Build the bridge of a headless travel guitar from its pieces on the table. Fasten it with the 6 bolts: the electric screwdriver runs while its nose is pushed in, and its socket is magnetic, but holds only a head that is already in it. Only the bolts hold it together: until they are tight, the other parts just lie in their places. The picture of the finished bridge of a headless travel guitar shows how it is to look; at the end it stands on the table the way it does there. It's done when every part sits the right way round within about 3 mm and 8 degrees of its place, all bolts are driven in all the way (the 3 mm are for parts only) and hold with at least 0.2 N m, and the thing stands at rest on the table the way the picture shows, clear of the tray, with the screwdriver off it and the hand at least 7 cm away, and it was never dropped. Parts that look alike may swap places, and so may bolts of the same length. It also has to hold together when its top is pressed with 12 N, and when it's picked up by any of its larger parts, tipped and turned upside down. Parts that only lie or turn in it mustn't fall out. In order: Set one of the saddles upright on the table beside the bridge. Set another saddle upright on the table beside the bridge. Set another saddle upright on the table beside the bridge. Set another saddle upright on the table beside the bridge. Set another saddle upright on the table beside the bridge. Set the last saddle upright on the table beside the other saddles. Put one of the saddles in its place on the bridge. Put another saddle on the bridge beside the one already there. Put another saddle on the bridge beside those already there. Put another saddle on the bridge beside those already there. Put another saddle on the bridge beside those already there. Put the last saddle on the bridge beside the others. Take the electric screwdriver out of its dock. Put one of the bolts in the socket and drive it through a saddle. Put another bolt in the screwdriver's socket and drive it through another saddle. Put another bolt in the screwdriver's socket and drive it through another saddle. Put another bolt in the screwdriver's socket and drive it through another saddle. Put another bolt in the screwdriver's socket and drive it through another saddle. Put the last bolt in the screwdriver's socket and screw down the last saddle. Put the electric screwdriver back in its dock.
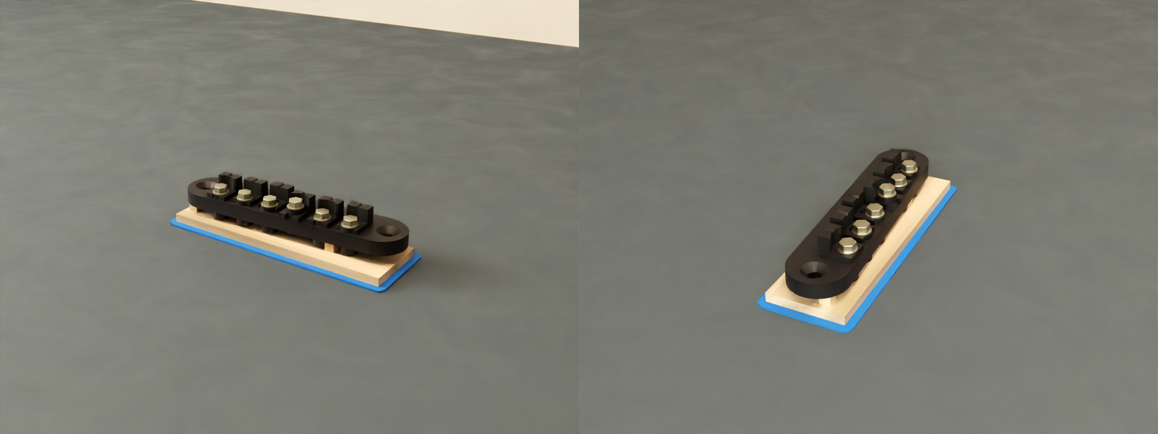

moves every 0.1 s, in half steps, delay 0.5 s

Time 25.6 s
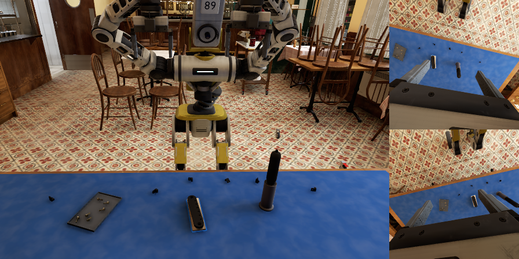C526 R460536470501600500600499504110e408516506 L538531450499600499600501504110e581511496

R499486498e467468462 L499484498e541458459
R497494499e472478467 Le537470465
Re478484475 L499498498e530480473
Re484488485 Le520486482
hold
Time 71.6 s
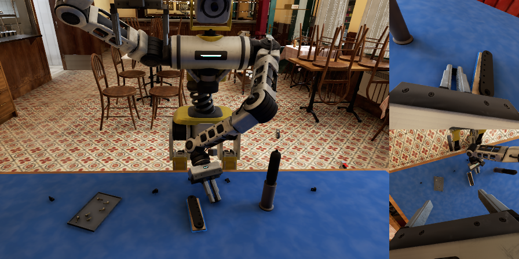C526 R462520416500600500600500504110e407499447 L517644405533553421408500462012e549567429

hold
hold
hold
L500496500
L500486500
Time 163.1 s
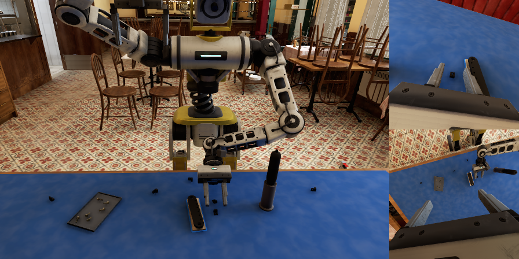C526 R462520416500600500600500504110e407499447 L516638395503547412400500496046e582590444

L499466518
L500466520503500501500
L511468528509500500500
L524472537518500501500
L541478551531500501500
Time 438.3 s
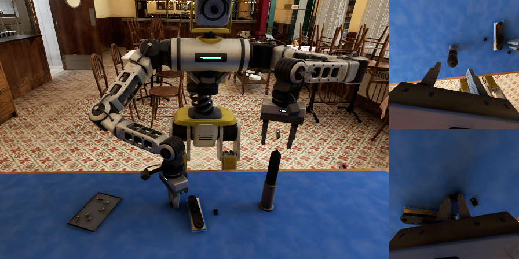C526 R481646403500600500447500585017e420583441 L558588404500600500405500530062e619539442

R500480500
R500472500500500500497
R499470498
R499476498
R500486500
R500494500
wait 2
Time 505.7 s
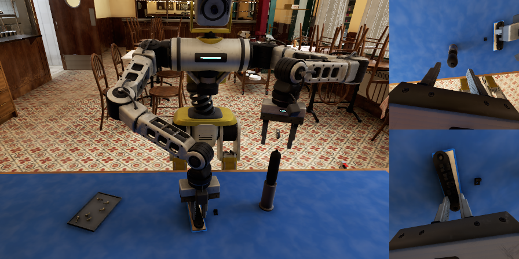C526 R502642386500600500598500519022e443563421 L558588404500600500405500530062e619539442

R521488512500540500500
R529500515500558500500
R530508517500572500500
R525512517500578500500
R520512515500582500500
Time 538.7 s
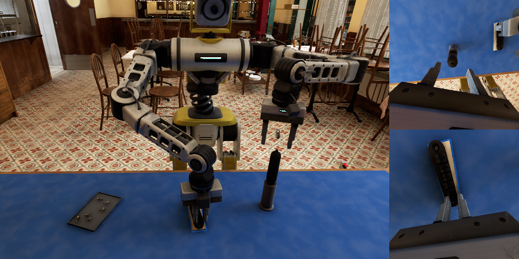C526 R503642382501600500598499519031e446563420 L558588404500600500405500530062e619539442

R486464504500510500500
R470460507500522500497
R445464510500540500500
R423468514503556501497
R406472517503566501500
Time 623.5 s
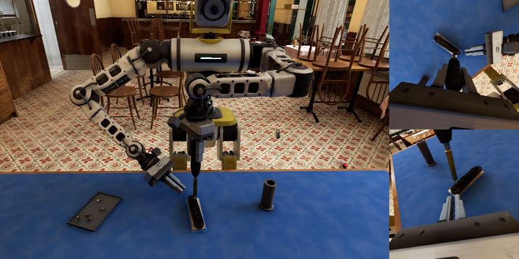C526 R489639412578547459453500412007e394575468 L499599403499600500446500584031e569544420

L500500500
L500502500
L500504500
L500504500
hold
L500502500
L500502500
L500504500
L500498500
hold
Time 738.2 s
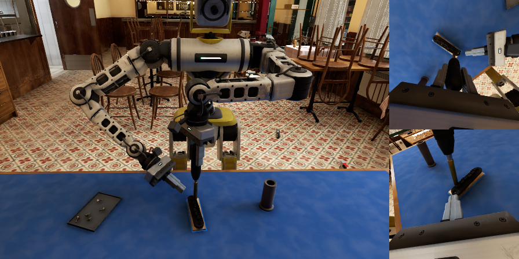C526 R490638412578547459453500412000e394575467 L499603403499600500446500584031e569546420

R510504493 L500510500
R505506497
R502508499 L500510500
R499508498
R499506498
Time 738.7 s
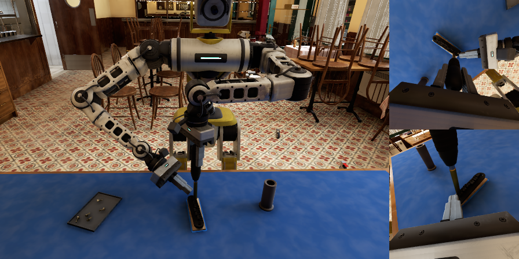C526 R496637409578547459453500412000e397576462 L499604403500600500446500584031e569546420

R500504500
R501504502 L502510499
hold
R500502500
hold
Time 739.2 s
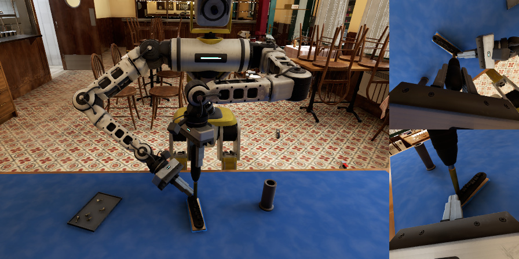C526 R497639408578547459453500412000e399578461 L499604403500600500446500584031e569547420

hold
hold
L500510500
hold
L500510500
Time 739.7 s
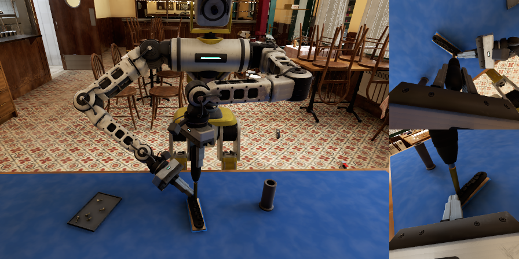C526 R497639408578547459453500412000e399578461 L499604403499600500446500584031e569547420

L500510500
hold
L502510499
hold
L500510500
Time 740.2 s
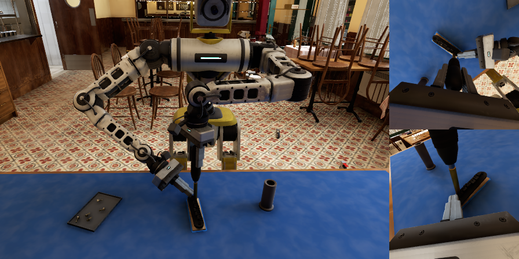C526 R497639408578547459453500412000e399578462 L499604403500600500446500584031e569547420

L500510500
hold
L502510499
hold
L500510500
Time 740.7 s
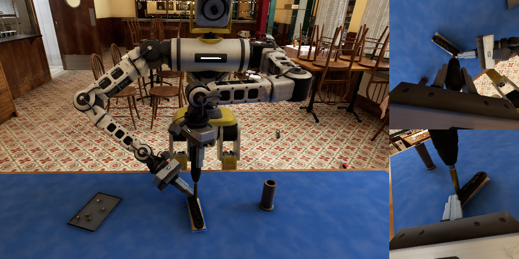C526 R497639408578547459453500412000e399578462 L499605403499600500446500584031e569547420

hold
L500510500
hold
L500510500
hold
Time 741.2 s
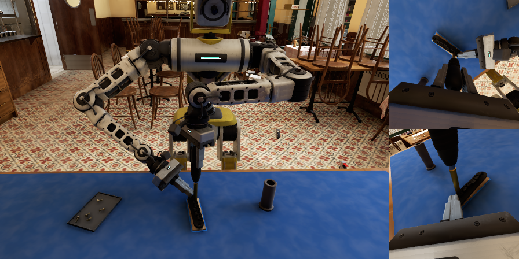C526 R497639408578547459453500412000e399578462 L499605403499600500446500584031e569547420

hold
hold
hold
hold
hold
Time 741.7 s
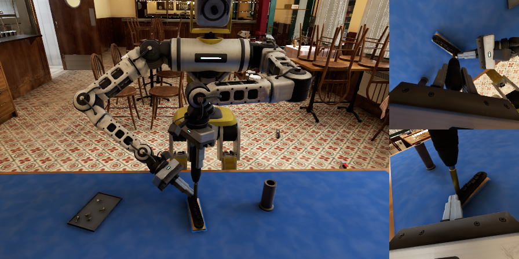C526 R497639408578547459453500412000e399578462 L499605403500600500446500584031e569547420

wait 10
L500508500
L500504500
L500498500
L500492500
L501488502
L501480502
L500478500
L501486497
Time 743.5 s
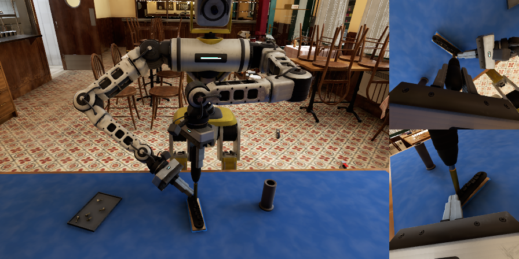C526 R497639408578547459453500412000e399578462 L499604403500600500446500584031e569547420

L499492498
L500496500
hold
hold
hold
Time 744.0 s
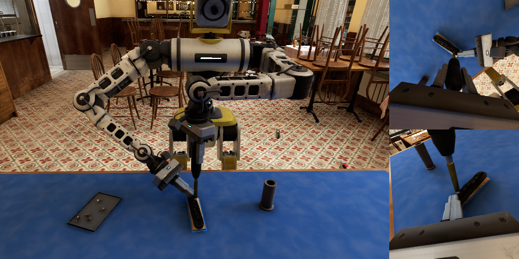C526 R497639408578547459453500412000e399578462 L499601403499600500446500584031e569545420

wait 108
R496498502 L500494500
R491494504 L500488500
R485486507 L502480499
R477480508501502502500 L503474501
R468476506503508505500 L500470500
R456476500507516510510 L497468499
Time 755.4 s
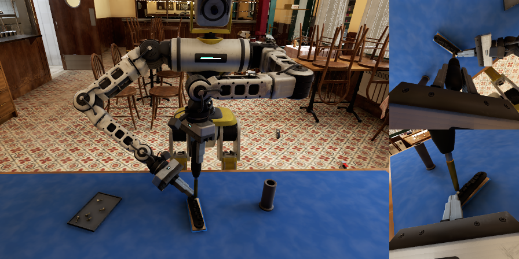C526 R497639408578547459453500412000e399578462 L499600403499600500446500584031e569545420

R441478492512526517500 L498468501
R428482487516534521500 L501468502
R419490482522540523500 L501468502
R416494479524544524500 L498470505
R413498478527546525500 L493476514
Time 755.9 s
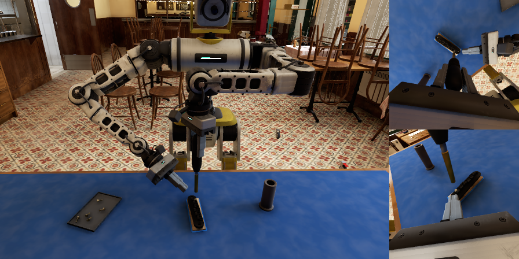C526 R490635410575550456450500414000e395573464 L499594403499600500446500584031e570543420

R412500481530548522500 L489480525
R412502481533548518500 L485486535
R409504480534548517500 L484490538e491490500
R406506477535548515500e500492491 L487494530
R406508477537550509500 L491498519e496496500
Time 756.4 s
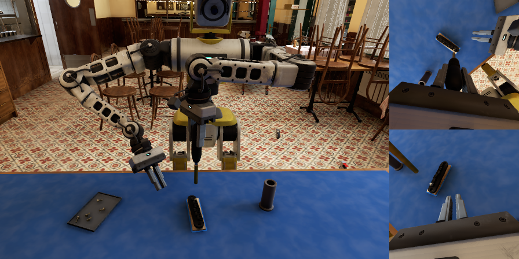C526 R469631405545572446423501437010e388560465 L499586404499600500446500584031e569539420

R403512481540550506500e502502486 L495500509
R405508475539550504500 Le500492500
R409520480539548500500e510510478
R416518479534544498500
R434524486527534496500
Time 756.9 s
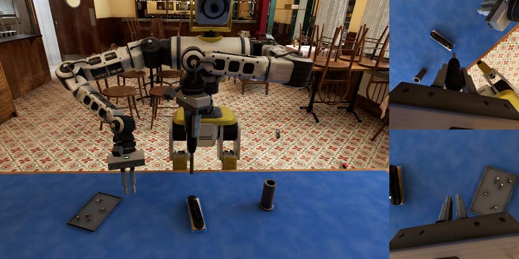C526 R445633400510591461403501478010e388554463 L495584412499600500446500584031e567537420

R454520486518524496500
R475520494510514498500 L501498502
R488514499504506500500
hold
R500502500
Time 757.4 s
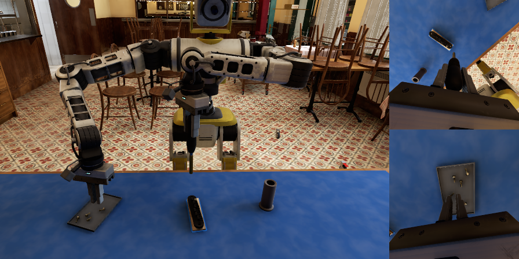C526 R420637394499600494402500522010e390555458 L495584413499600500446500584031e566537420

hold
hold
hold
hold
hold
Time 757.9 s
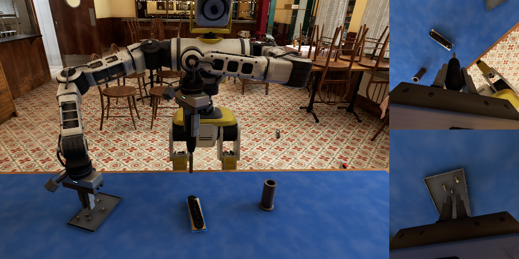C526 R416640393500600501405500530010e392557455 L495584413499600500446500584031e566537420

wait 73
R500500500500500500503
R499502498
R501506497500498500500
R503508497500496500500
R500510496500496500500
R501506497
R502502499
hold
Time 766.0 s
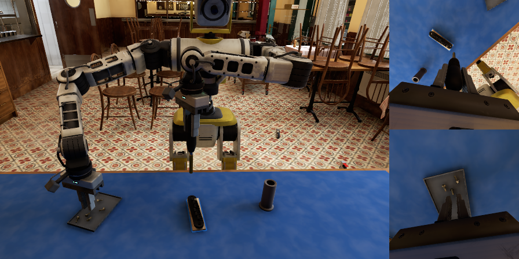C526 R415641392500600500405500530013e392557455 L495584413499600500446500584031e566537420

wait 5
R500502500
R499508498
R500512500
R498512501
R498512501
R500510500
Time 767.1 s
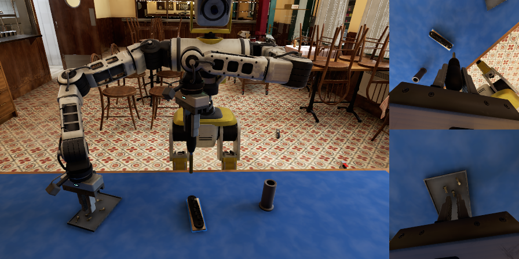C526 R416642392500600501404500528013e393558454 L495584413499600500446500584031e566537420

R501510502
R501508502
R500500500500500500497
hold
R500500500500500500497
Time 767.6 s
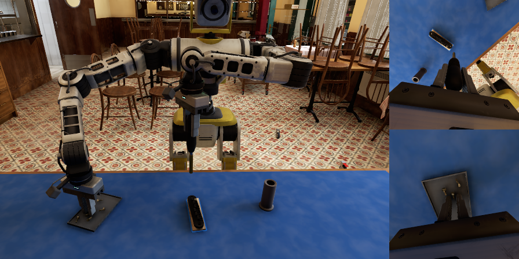C526 R416645392500600501404500528013e394559453 L495584413499600500446500584031e566537420

hold
R500500500500500500497
hold
hold
hold
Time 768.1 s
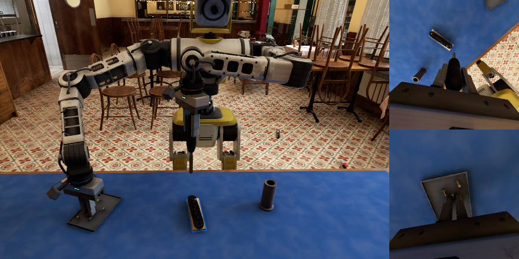C526 R416646392500600500404500528010e394560453 L495584413499600500446500584031e566537420

hold
R500500500500500500507
hold
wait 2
R500500500500500500509
R500496500
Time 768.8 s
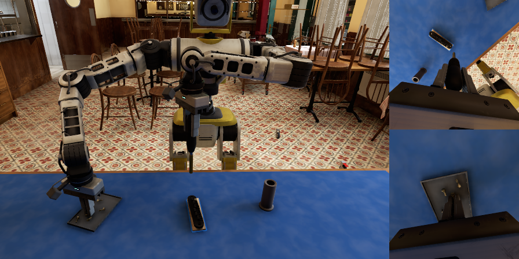C526 R416646392500600500404500528003e394560453 L495584413499600500446500584031e566537420

R500488500
R502478499498500501509
R503470503
R511468506488498503500
R523468507477496506500
R539472513465494510500
R551478516455492512500
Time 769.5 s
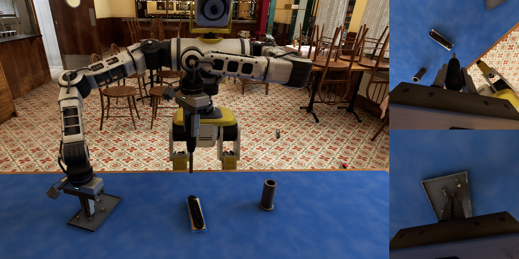C526 R416645392500600500404500528003e394559453 L495584413499600500446500584031e566537420

R559484519450488510500
R563486517447484509500
R566484518446480507500
R566484520448478506500
R568484519449474504500
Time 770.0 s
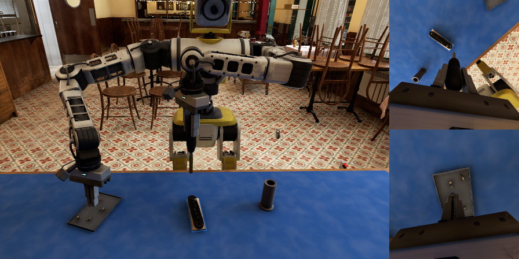C526 R421637393495599484403499525004e389555460 L495584413499600500446500584031e566537420

R573486519450470501500
R574486521453466498500
R575484520455464494500
R575488520459460492500
R574490521462456493500
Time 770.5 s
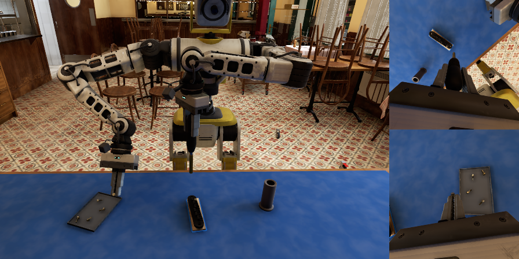C526 R437632399494579439401500510004e387557468 L495584413499600500446500584031e566537420

R572492522467454491500e506516499
R573492524473452488500
R569492521477448488500
R565496521482446489500
R563500517486446489500
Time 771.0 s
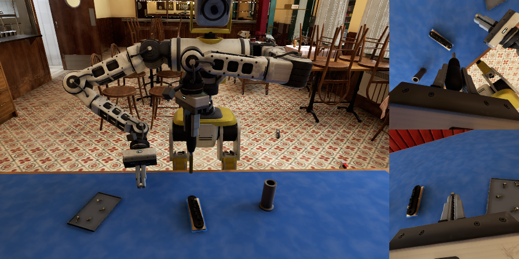C526 R457629404520547414402502478004e388565472 L495584413499600500446500584031e566537420

R561504518491448489500
R557504514492454493500
R551504510495462494500
R543504502498476496500
R534504493499488498500
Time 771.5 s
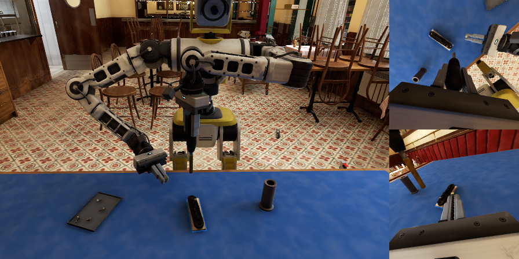C526 R476627410562522425423501437004e390569470 L495584413499600500446500584031e566537420

R523504492
R513502494
R507500497500500500500
hold
hold
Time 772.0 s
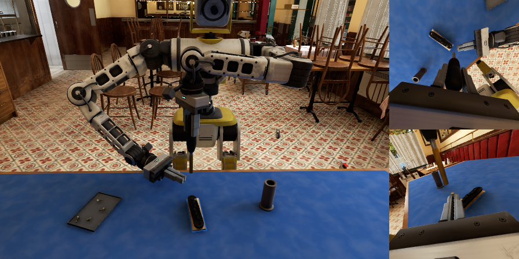C526 R491628413587512452451501413004e395572461 L495584413499600500446500584031e566537420

hold
hold
hold
hold
hold
